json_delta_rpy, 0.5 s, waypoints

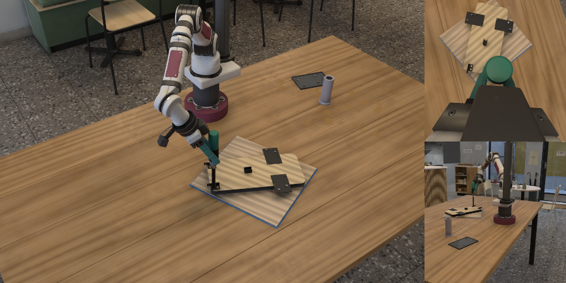R 389 -224 166, 17 47 -87, 94 -35 0, 30. Camera 1183 -754 1045, -63 42 -65, 55 83 0

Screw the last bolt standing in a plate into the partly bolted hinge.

{"arm": {"position": {"x": 0.8, "y": -0.9, "z": -2.0}, "rotation": {"roll": 0.3, "pitch": -0.3, "yaw": 0.1}, "grip": 0.00}}
